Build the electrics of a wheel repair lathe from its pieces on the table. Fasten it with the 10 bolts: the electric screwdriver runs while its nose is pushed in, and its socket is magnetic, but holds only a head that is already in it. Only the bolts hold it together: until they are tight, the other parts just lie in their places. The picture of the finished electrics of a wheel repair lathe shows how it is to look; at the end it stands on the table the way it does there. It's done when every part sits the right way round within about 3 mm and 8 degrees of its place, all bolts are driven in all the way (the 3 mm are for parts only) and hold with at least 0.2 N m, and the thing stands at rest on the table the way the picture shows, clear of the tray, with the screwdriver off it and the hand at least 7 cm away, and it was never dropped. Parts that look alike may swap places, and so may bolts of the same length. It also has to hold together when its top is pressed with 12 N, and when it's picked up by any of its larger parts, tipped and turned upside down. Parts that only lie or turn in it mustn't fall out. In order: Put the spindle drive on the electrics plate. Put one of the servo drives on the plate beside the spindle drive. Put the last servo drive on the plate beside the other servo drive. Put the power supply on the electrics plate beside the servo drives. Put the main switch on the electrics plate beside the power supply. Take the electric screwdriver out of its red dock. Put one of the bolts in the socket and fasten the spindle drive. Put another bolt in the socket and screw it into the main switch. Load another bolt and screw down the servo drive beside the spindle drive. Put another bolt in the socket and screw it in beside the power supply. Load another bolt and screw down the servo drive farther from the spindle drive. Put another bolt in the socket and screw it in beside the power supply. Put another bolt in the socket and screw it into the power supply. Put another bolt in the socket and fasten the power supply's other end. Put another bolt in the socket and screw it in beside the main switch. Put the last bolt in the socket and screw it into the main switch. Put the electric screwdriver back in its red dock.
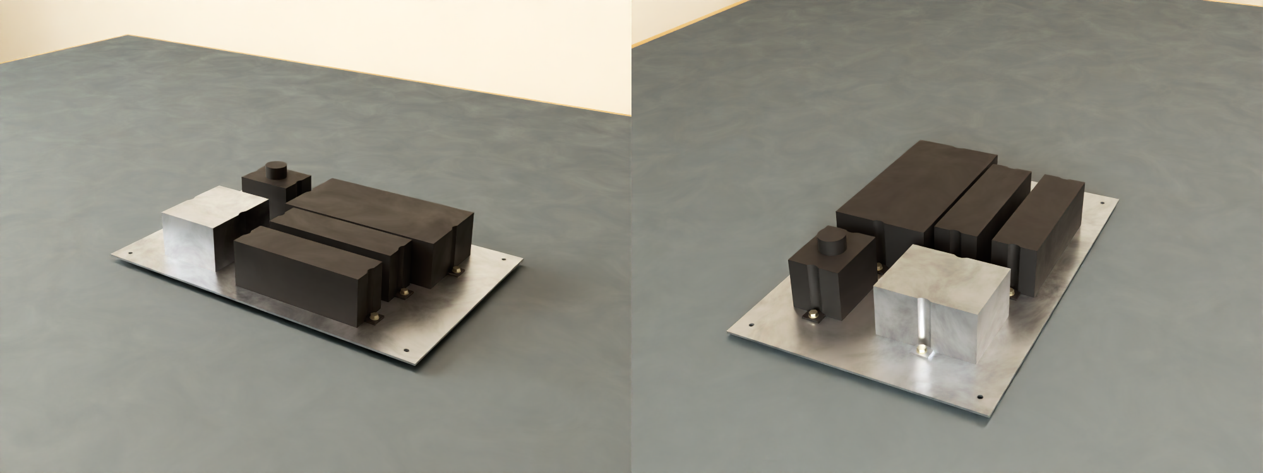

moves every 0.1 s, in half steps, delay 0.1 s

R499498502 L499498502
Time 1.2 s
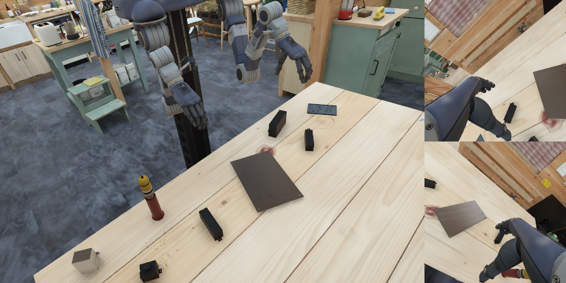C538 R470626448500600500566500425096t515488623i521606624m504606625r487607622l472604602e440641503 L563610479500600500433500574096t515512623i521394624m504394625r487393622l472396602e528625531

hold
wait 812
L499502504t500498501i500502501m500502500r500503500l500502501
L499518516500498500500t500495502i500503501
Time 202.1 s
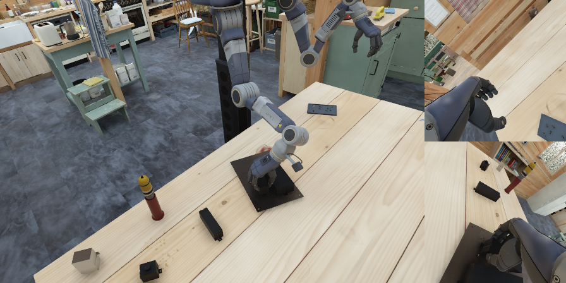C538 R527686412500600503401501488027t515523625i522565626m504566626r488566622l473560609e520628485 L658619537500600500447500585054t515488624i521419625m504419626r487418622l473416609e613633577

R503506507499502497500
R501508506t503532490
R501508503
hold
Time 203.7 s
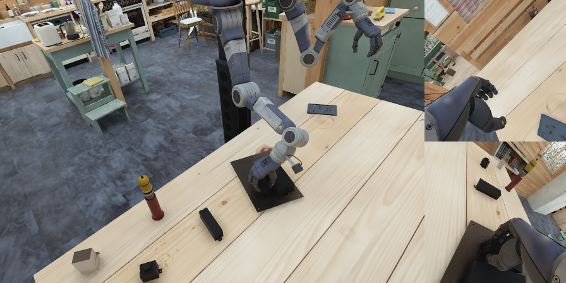C538 R527688413501600503401502489029t515522625i521565626m504566626r487567622l473560609e520628485 L658619537500600500447500585054t515488624i521419625m504419626r487418622l473416609e613633577

R499500502500506500500t501510498
R499500502498506499500t501509499i500495499
R499498502498506499500m500497499
R501498503500502500500t501509499l499501500
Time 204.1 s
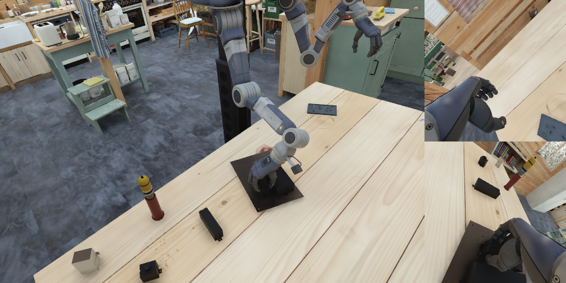C538 R527688412502600503400502493030t514521625i521565626m504566625r487567622l473561609e521627484 L658619537500600500447500585054t515488624i521419625m504419626r487418622l473416609e613633577

R501498503500496500500i500496499
R501498503498494499500
R499498502498494499500t502508498
R499498502500494500500
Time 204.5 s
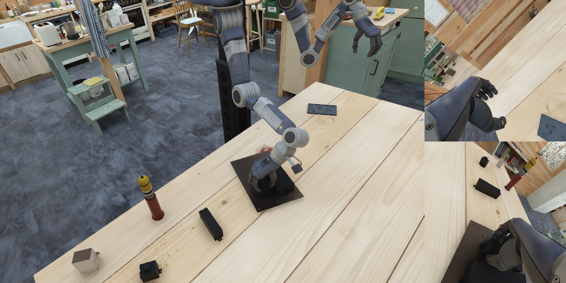C538 R528688413502600503401502489030t515521625i521565626m504566625r487567622l472562609e520628485 L658619537500600500447500585054t515488624i521419625m504419626r487418622l473416609e613633577

R499498502500494500500l500501501
hold
R499500502498504499500
Rt500508499l501499500
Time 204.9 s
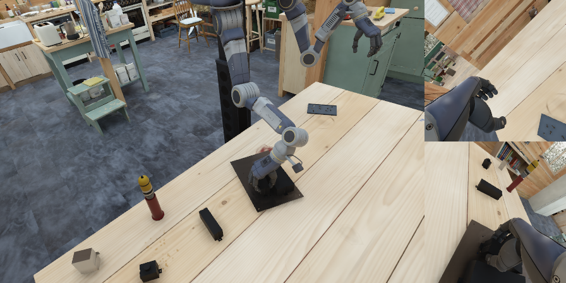C538 R528688413502600503401502488030t515521625i521565626m504566625r487566622l472563610e520628485 L658619537500600500447500585054t515488624i521419625m504419626r487418622l473416609e613633577

R499500502500502500500
hold
Ri499496499l500499500
hold
Rl499499500
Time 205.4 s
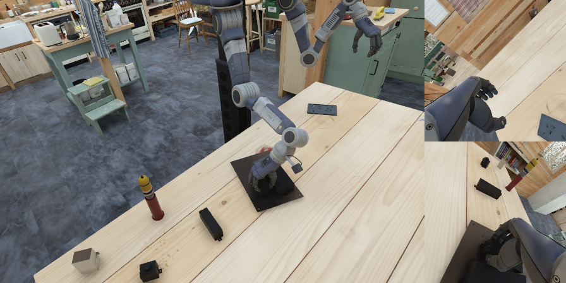C538 R527688413502600503401502489030t515521625i521565626m504566625r487566622l472562610e520628485 L658619537500600500447500585054t515488624i521419625m504419626r487418622l473416609e613633577

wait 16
Ri500496499
hold
hold
hold
hold
hold
hold
hold
hold
hold
hold
Rl501500500
Rt501506499i500497499m500498499
Rt500502500i500499500m500499500l500499500
Rt500499500i500501500m500501500r500501500l499501500
Rt500498500i500502500m500502500r500503500l500502500
Rt500497500i500504500m500504500r500504500l500503500
Rt500496500i500504500m500504500r500504500l500504500
Rt500498500l500504500
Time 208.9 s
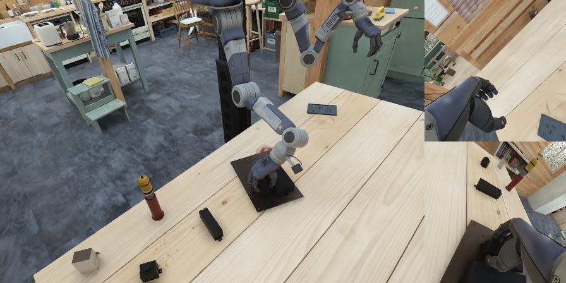C538 R527688413502600503401502489036t515518625i521569626m504570625r487570622l472564610e520628485 L658619537500600500447500585054t515488624i521419625m504419626r487418622l473416609e613633577

hold
R501496503
R500488500t500498500
R500476500t500497500m500501500r500501500
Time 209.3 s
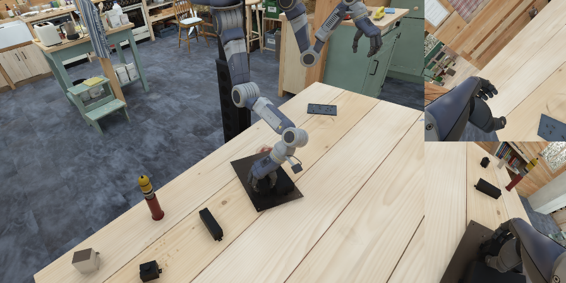C538 R528688413502600503401502489038t515518625i521571626m504571625r487571622l473567610e520628485 L658619537500600500447500585054t515488624i521419625m504419626r487418622l473416609e613633577

R499468502499500497500
R497470505502498494500i500506500m500505500r500506500l500511500
R497480505503492485500i500507500m500506500r500507500l500513500
R497490505503484473500t500501500m500504500r500504499
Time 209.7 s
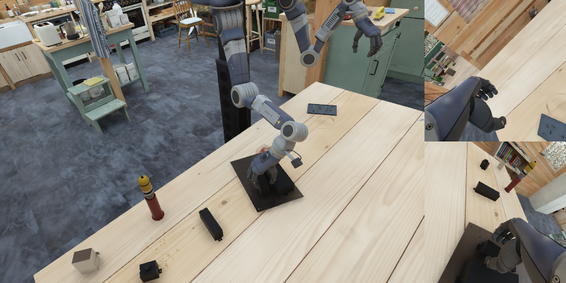C538 R528682413508600504401508486045t515516625i521575626m504575625r487577622l472576610e518629487 L658619537500600500447500585054t515488624i521419625m504419626r487418622l473416609e613633577

R494496506504482469500t500496500i500507500m500507500r500506499l500509499e471514519
R494500506505482470500t500498500i500503500m500503500r500503500l500503500
R498506503504486476500t500494500i500506500m500506500r500506500l500505500
R499512504502490482500l500503500
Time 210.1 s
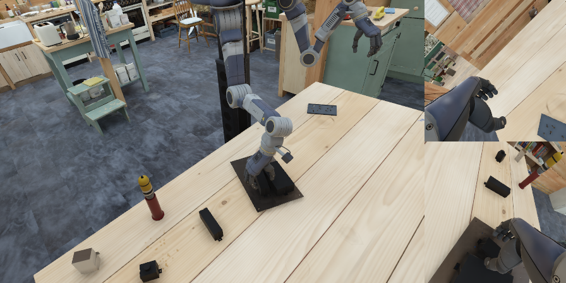C538 R528682414528596509408530475053t515513625i521581626m504581626r487582622l473584609e513632491 L658619537500600500447500585054t515488624i521419625m504419626r487418622l473416609e613633577

R505518503l500503500
R509522504499498497500
R511516505
R512506508
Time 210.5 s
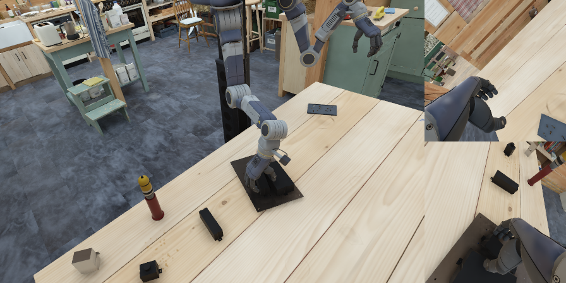C538 R529686414532594510410534472059t515510625i521584626m504584626r487584621l473587609e513633492 L658619537500600500447500585054t515488624i521419625m504419626r487418622l473416609e613633577

R513498506
R513496506
R513498506
R513498506
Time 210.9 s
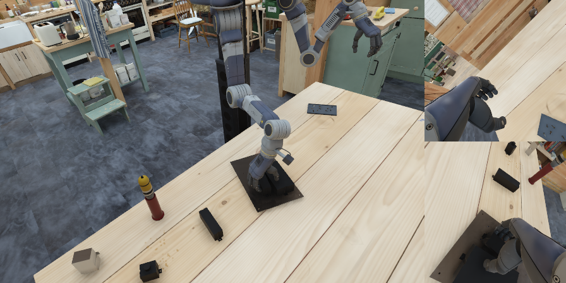C538 R532686415532594510410533472060t515510625i521585626m504584626r487584621l473587609e514633492 L658619537500600500447500585054t515488624i521419625m504419626r487418622l473416609e613633577

R509498504
R506498502
R505500503
R504498505
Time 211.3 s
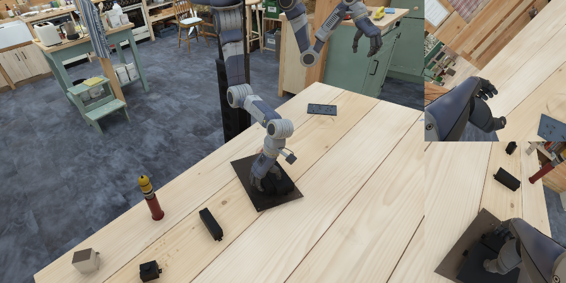C538 R534686416532594510410533472060t515510625i521585626m504584626r487584621l473587609e514633492 L658619537500600500447500585054t515488624i521419625m504419626r487418622l473416609e613633577

R502498504
Rt500499500i500501500m500501500r500501500l500501500
R494496501
R489488498t500495500i500504500m500505500r500505500l500502500
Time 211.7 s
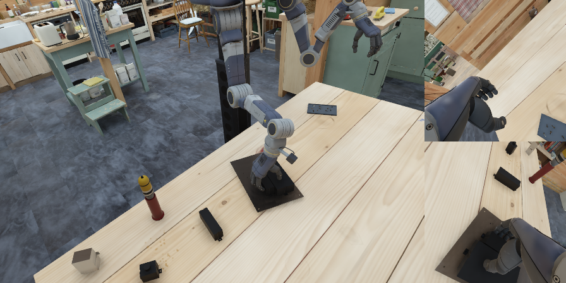C538 R534686416532594510410533472061t515509625i521585626m504585626r487585621l472588609e514633492 L658619537500600500447500585054t515488624i521419625m504419626r487418622l473416609e613633577

R487466498t500493500i500506500m500507500r500507500l500505498
R488446500t500495500i500504500m500504500r500505500l500504499
R491446499t500492500i500507500m500507500r500507500l500507497
R494454498t500495500m500505500
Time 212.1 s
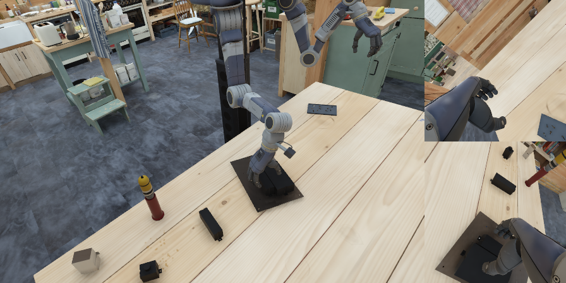C538 R532677415532594510410533472075t515502625i521592626m504592626r487592622l473593608e514632491 L658619537500600500447500585054t515488624i521419625m504419626r487418622l473416609e613633577

R496466499t500494500i500506500m500506500r500506500l500506497
R497474501t500496500i500504500m500504500r500505500l500504498
R498482503l500502499
R498488503t500498500m500502500l500501500
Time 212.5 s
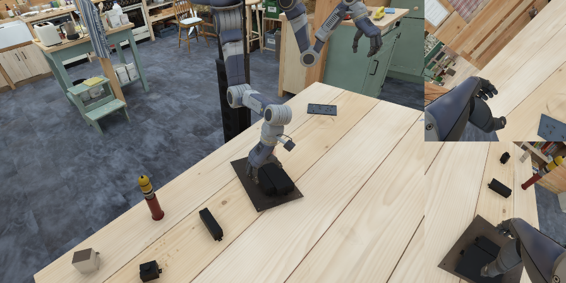C538 R531671415532594510410533472088t515495625i521599626m504598626r487599622l473599605e514632490 L658619537500600500447500585054t515488624i521419625m504419626r487418622l473416609e613633577

R499492502i500501500
hold
hold
hold
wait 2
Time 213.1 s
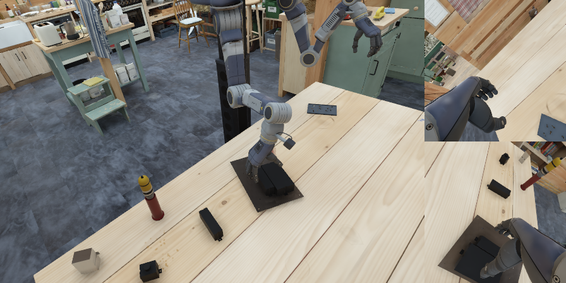C538 R531670415532594510410533472091t515494625i521600626m504599626r487600622l473599605e514632490 L658619537500600500447500585054t515488624i521419625m504419626r487418622l473416609e613633577

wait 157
B500495500
B499485500
B498473501
B497462501
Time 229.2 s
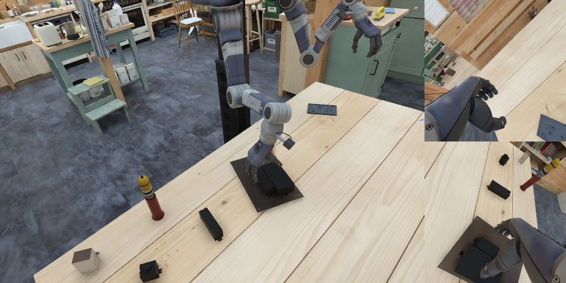C538 R529670413531594510410533472090t515494625i521600626m504599626r487600622l473599605e509632486 L656619535500600500447500585054t515488624i521419625m504419626r487418622l473416609e608633574

B497453500
B497446500
B496442501
R501498503 B496440501
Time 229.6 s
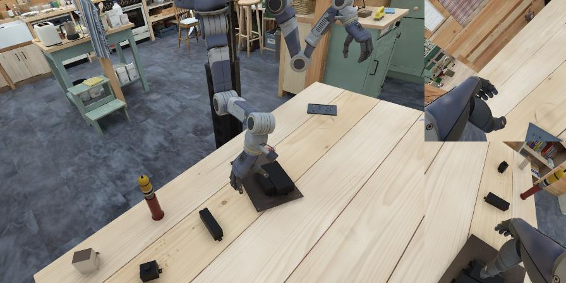C538 R514670401532594510410533472090t515494625i521600626m504599626r487600622l473599605e497632476 L640619523500600500447500585054t515488624i521419625m504419626r487418622l473416609e596633563

B496440501
B496442501
B496447501
B497453501
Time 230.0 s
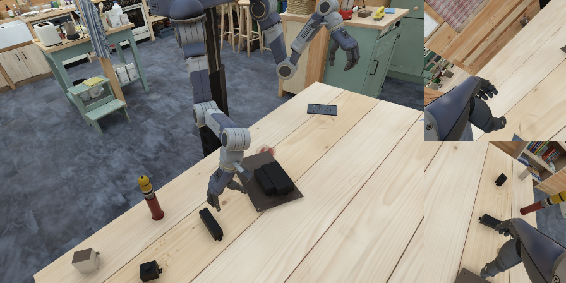C538 R491670383532594511410534472090t515494625i521600626m504599626r487600622l473599605e472632456 L617619506500600500447500585054t515488624i521419625m504419626r487418622l473416609e571633544

B498462501
B498472500
B499484500
hold
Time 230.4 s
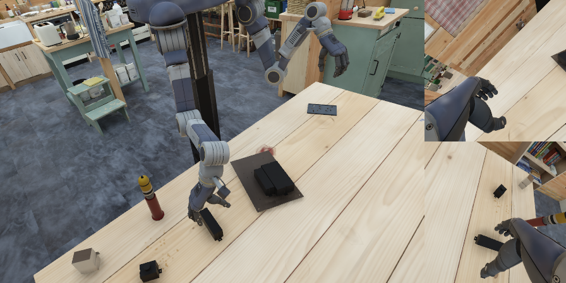C538 R479670373532594511410534472091t515494625i521600626m504599626r487600622l473599605e462632448 L605619496501600500447500585054t515488624i521419625m504419626r487418622l473416609e560633536

L505500508
hold
hold
hold
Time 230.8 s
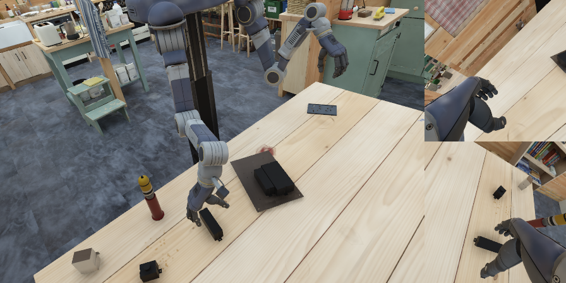C538 R480670374532594510410533472091t515494625i521600626m504599626r487600622l473599605e462632448 L606619497500600500447500584054t515488624i521419625m504419626r487418622l473416609e561633536

hold
hold
hold
hold
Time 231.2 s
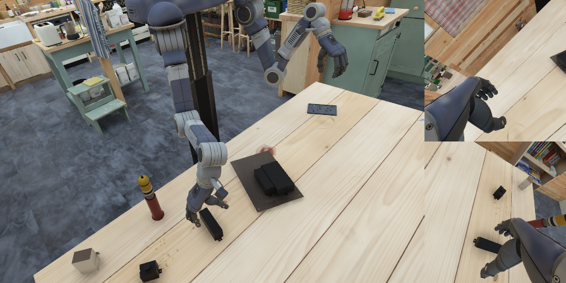C538 R480670373532594511410534472091t515494625i521600626m504599626r487600622l473599605e462632448 L605619496500600500447500585054t515488624i521419625m504419626r487418622l473416609e561633536

hold
hold
hold
hold
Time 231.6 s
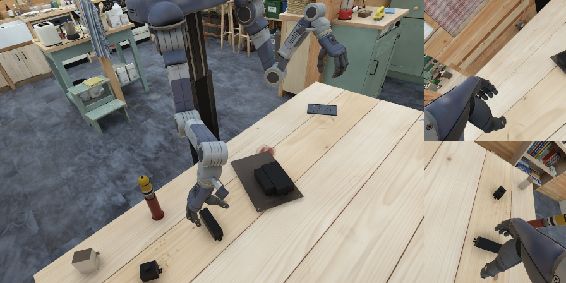C538 R480670373532594510410533472091t515494625i521600626m504599626r487600622l473599605e462632448 L606619496500600500447500585054t515488624i521419625m504419626r487418622l473416609e561633536

hold
R502500501
R513502494494496506500
R527504489487490513500
R538508482484488518500
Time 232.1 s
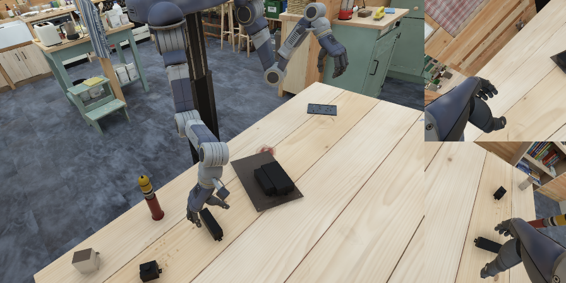C538 R482671372529595508410530469091t515494625i521600626m504599626r487600622l473599605e463632448 L605619496500600500447500585054t515488624i521419625m504419626r487418622l473416609e561633536

R543510478482486520500
R539508480484486518500
R531506485487490513500
R522504488491492511500
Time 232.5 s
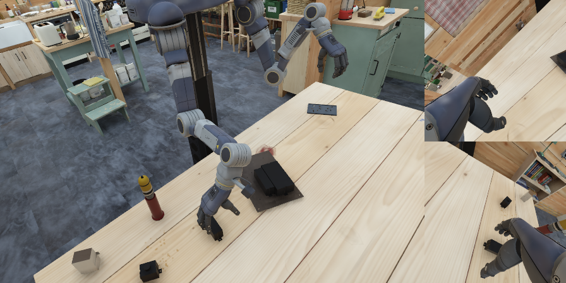C538 R490673367515599499411513457091t515494625i521600626m504599626r487600622l473599605e466630446 L606619496500600500447500585054t515488624i521419625m504419626r487418622l473416609e561633536

R514502493493494507500
R510502495495496504500
R507502497496498502500
R503500499
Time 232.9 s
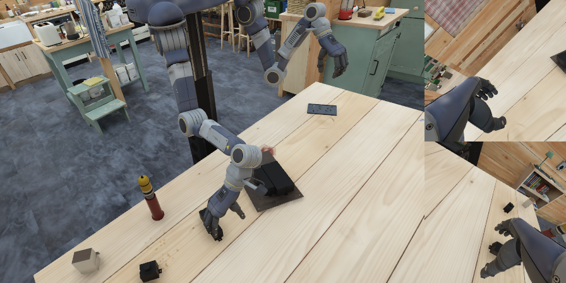C538 R493674365510599495412506453091t515494625i521600626m504599626r487600622l473599605e468630446 L605619496500600500447500585054t515488624i521419625m504419626r487418622l473416609e561633536

R502500501499498502500
hold
hold
hold
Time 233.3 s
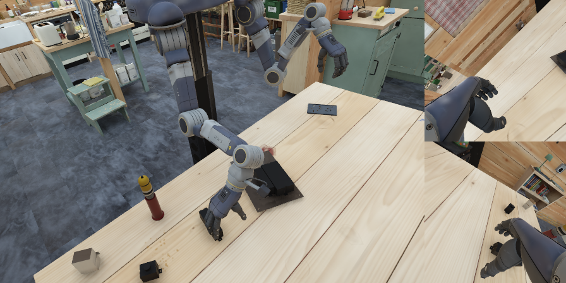C538 R494674365509599494412505452091t515494625i521600626m504599626r487600622l473599605e468630446 L605619496500600500447500585054t515488624i521419625m504419626r487418622l473416609e561633536

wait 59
Rt500499500r500499500
R491500506501500503500t500503500i500496500m500496500r500495500l500496502
R480500513502500504500t500504500i500495500m500495500r500494500
R470502516504500505500t500510500i500490500m500489500r500489500l500491504
R466504519505500508500t500509499i500491499m500496499r500495500l500496502
R468506520505498508500t500508499i500497499m500495499r500495500l500496502
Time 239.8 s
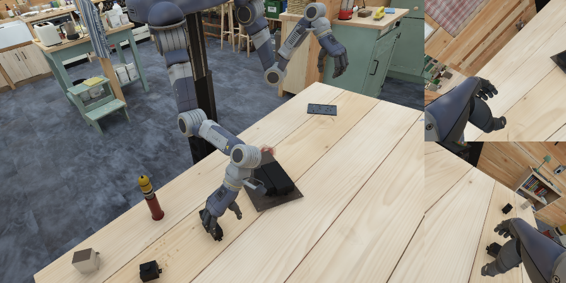C538 R489675367506600496412503452075t515501625i521591626m504591626r487590622l473592608e466631448 L605619496500600500447500585054t515488624i521419625m504419626r487418622l473416609e561633536

R472504517505498508500t500503500i500498500m500497500
R477502514503500507500t500502500i500497500
R483500508502500504500t500501500i500498500
R488500507
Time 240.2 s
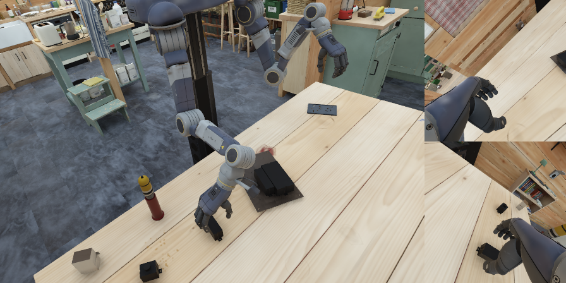C538 R483676370501600499412500452065t515507624i521586625m504587625r487588622l473590609e464633450 L605619496500600500447500585054t515488624i521419625m504419626r487418622l473416609e561633536

R494498506502500501500
R495498504t500499500
hold
R499500502
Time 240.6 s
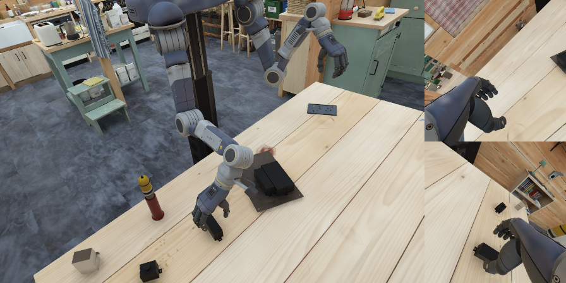C538 R482676371500600500412500452065t515507624i521587625m504587625r487588622l473590609e463633451 L605619496500600500447500585054t515488624i521419625m504419626r487418622l473416609e561633536

hold
hold
R499498502
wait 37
R499516502
R501542503
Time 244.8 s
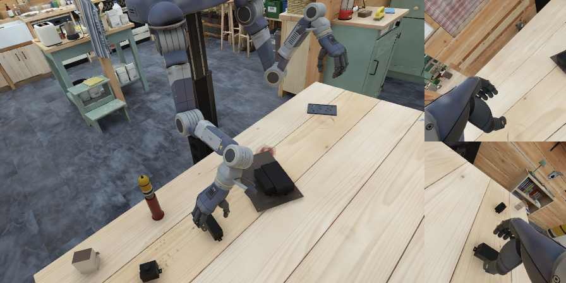C538 R482677371500600500412500452065t515507624i521587625m504587625r487588622l473590609e464633451 L605619496500600500447500585054t515488624i521419625m504419626r487418622l473416609e561633536

R499552504499498502500
R499548504
R501540503
R501532503
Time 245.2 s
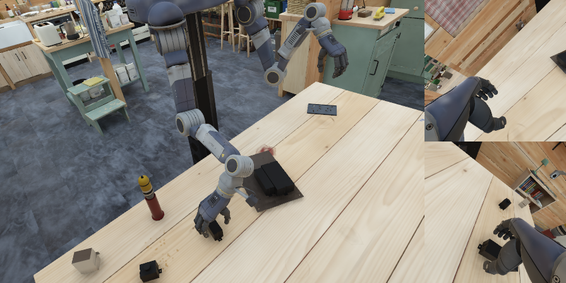C538 R482687371499600500413499451065t515507624i521587625m504587625r487588622l473590609e464633452 L605619496500600500447500585054t515488624i521419625m504419626r487418622l473416609e561633536

R499518502
R499506502
R499500502
hold
Rt500506500i500494500m500494500r500494500l500494500
Rt500512500i500487500m500488500r500488500l500488500
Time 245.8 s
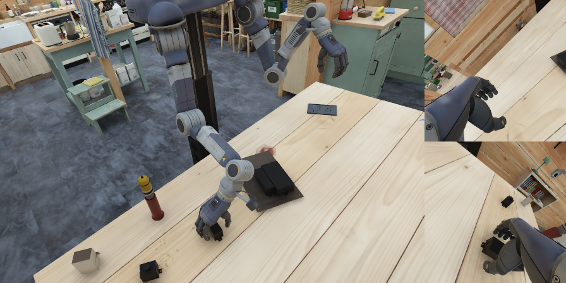C538 R482691372499600500413499451065t515507624i521587625m504587625r487588622l473590609e464633452 L605619496500600500447500585054t515488624i521419625m504419626r487418622l473416609e561633536

Rt500512500i500487500m500488500r500488500l500488500
Rt500511500i500488500m500488500r500488500l499489500
Rt500510500i500488500m500488500r500488500l500488500
Rt500509500i500489500m500488500r500488500l500488500
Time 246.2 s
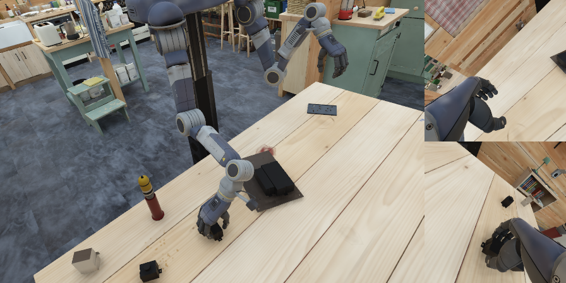C538 R482691372499600500413499451036t515520624i521571625m504572626r487572622l472574609e464633452 L605619496500600500447500585054t515488624i521419625m504419626r487418622l473416609e561633536

Rt500510500i500502500m500494500r500495500l500495500
Rt501509498i499497499m500499499l500497500
Rt502522493i499490497m500497497r501496499
Rt503532487i499482494m500491495r501494498
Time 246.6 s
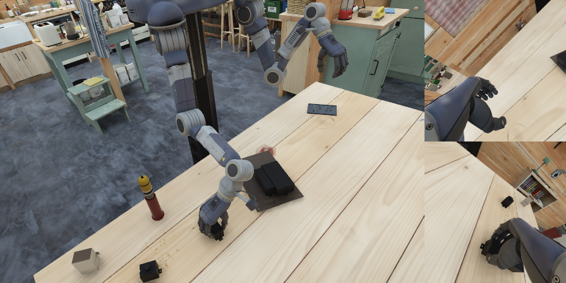C538 R482690371499600500413499451030t515523625i521568626m504568627r487568622l473566609e464633452 L605619496500600500447500585054t515488624i521419625m504419626r487418622l473416609e561633536

Rt503532488r501493498
Rt503533488i500480494m501488496l500497500
hold
Ri499481494
hold
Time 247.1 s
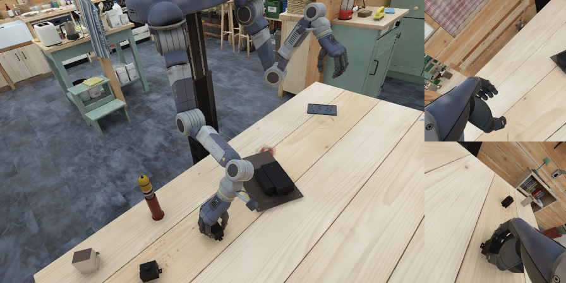C538 R482691372499600500413499451027t516524624i522566626m504567625r487567622l473563609e464633452 L605619496500600500447500585054t515488624i521419625m504419626r487418622l473416609e561633536

Rt502534487
hold
hold
hold
hold
hold
hold
hold
hold
hold
Rm500490497
Rt501534487
hold
hold
Rl501499500
hold
hold
Rt501533487
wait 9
Rt500533488
hold
R499492502
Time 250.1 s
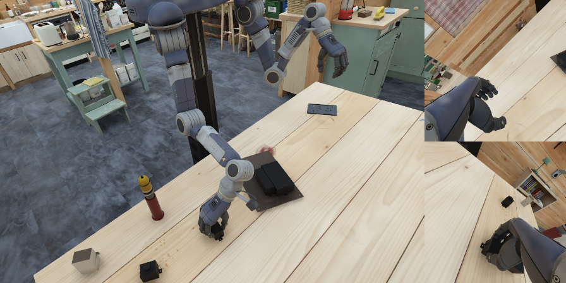C538 R482691372499600500413499451027t515525624i520567625m504567626r487567622l473563609e464633452 L605619496500600500447500585054t515488624i521419625m504419626r487418622l473416609e561633536

R499476502
R499458502
R499448502l499500500
R499448502i500482494
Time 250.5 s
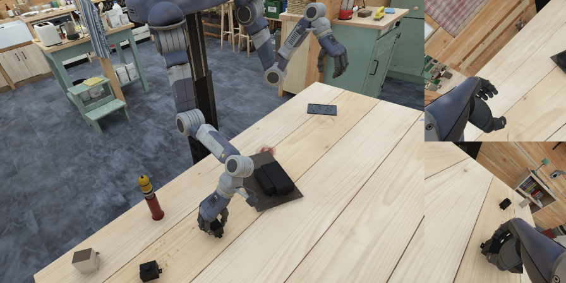C538 R482683372499600500413499451027t515525624i520567625m504567626r487567622l473562609e464634452 L605619496500600500447500585054t515488624i521419625m504419626r487418622l473416609e561633536

R500454500
R500462500
R500472500e496494488
R499480502
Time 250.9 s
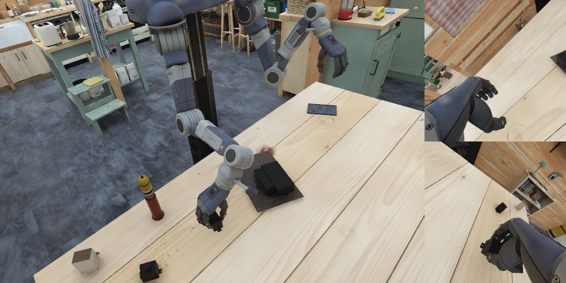C538 R482675371499600500413499451027t515525624i521567625m504567626r487567622l472562609e463633451 L606619496500600500447500585054t515488624i521419625m504419626r487418622l473416609e561633536

R497486501
R499490502
R499492502
Rr500493498
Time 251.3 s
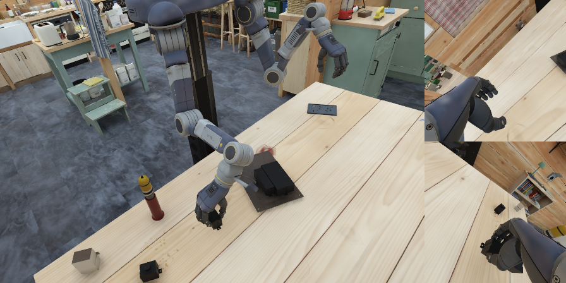C538 R482673371499600500413499451027t515525624i521567625m504567626r487567622l472562609e463633451 L605619496500600500447500585054t515488624i521419625m504419626r487418622l473416609e561633536

R499496502
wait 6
Rt500533488
hold
hold
hold
hold
hold
Rm500489496r501493497
hold
hold
Rr501494498
hold
hold
hold
hold
R510498511500504500500
